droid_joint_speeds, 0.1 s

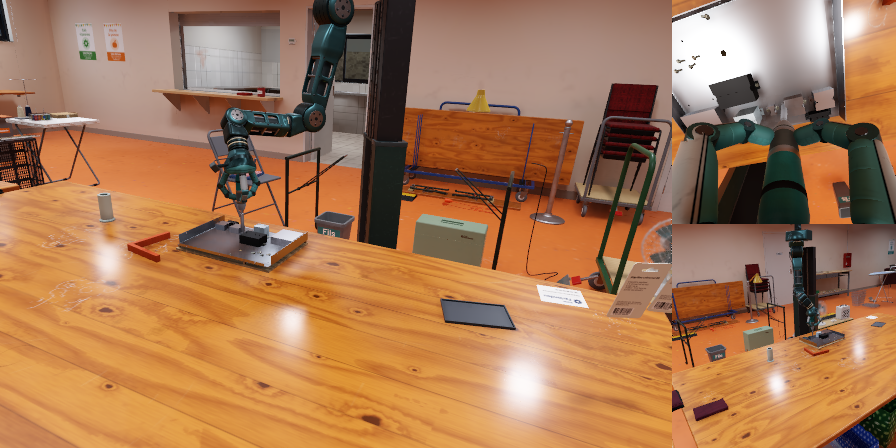R joints -27 8 88 39 -88 103, 361 225 117, -2 0 -100, 27 -96 0, 24, tips 0 -21 135, 18 10 134, -17 10 134. Torso joints 816. Base. Camera 231 1474 494, -12 -93 -34, -99 11 5

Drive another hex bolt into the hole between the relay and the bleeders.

[-0.03, 0.02, -0.03, 0.00, 0.03, 0.02, 0.94, 0.000, 0.000, 0.000, 0.000, 0.000, 0.000, 0.000, 0.000, 0.000, 0.000, 0.000, 0.000, 0.00]
